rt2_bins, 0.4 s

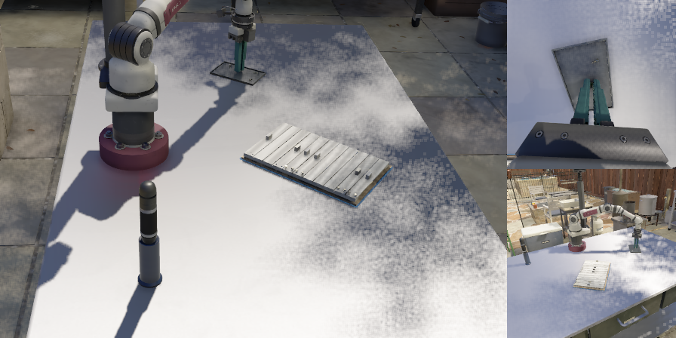R 308 449 21, -1 -1 -100, 75 66 -1, 6. Camera 69 -1439 925, 13 82 -56, 99 -12 7

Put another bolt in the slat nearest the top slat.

0 128 128 125 129 127 129 255
